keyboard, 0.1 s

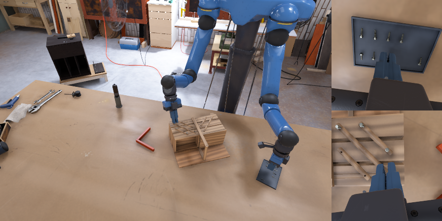R 43 791 801, 17 89 -43, -93 0 -37, 6. L 532 904 571, 0 100 0, -61 0 -79, 2. Base. Camera 948, -1 67 75, 100 1 0

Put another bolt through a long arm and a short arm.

R> x6 L> x2
